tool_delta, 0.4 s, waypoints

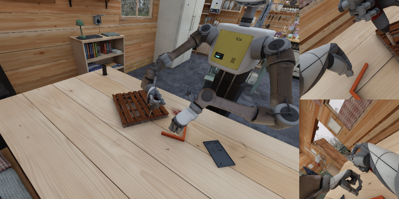R 121 386 530, 79 8 -61, -60 -13 -79, 0, tips 25 82 121, 25 85 103, 6 46 78, -12 38 72. L 175 522 487, -12 99 8, 78 4 62, 0, tips 19 -46 122, 20 -56 124, 7 -47 74, -11 -45 66. Base. Camera 605, 5 57 82, 100 -9 0

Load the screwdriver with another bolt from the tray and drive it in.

R517482477497513488501t503515488i500494499m500501497r500502496 L500500500500500500501t501498499i500502499m500500500r500500499 B500500500
